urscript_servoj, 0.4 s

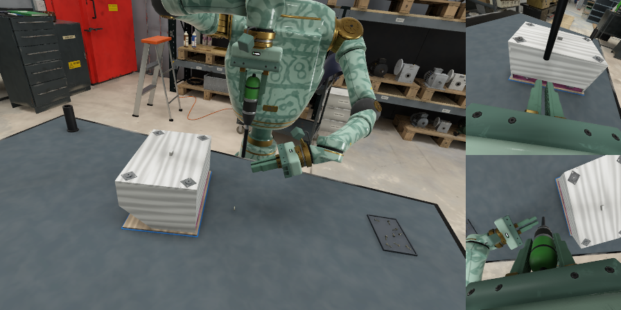R joints 107 25 -93 86 137 -113 106, 507 -106 376, 1 0 -100, -13 -99 -1, 35. L joints 50 16 -59 69 124 -58 120, 503 -65 175, 0 -92 -39, -100 0 -1, 7. Torso joints 386. Base. Camera 1129 -148 574, -86 2 -51, -4 99 10
servoj([1.8611, 0.4297, -1.6196, 1.4994, 2.3936, -1.9693, 1.8446]) # right
rq_move(174) # right
servoj([0.8657, 0.2781, -1.0368, 1.1972, 2.1646, -1.0146, 2.0889]) # left
rq_move(238) # left
set_torso([0.386])
set_base([0.000, 0.000, 0.0000])

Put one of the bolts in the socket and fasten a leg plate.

servoj([1.8543, 0.4791, -1.5640, 1.2925, 2.4364, -2.1119, 1.6776]) # right
rq_move(197) # right
servoj([0.9594, 0.5098, -1.1579, 1.3945, 2.0610, -1.0606, 2.2830]) # left
rq_move(235) # left
set_torso([0.383])
